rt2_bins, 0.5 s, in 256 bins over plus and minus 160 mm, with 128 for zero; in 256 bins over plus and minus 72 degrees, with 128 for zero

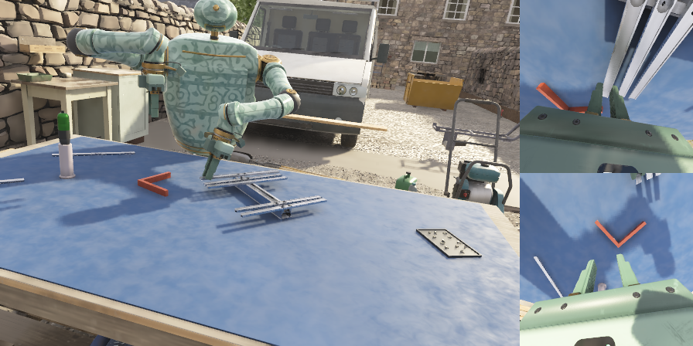R 480 -230 234, 0 0 -100, 98 19 0, 38. L 569 -59 53, 9 -33 -94, 96 28 -1, 14. Base. Camera 1743 -206 457, -92 25 -31, 23 97 9

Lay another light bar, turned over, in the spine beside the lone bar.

0 128 128 128 128 128 128 168 128 128 121 128 128 128 255 128 128 128
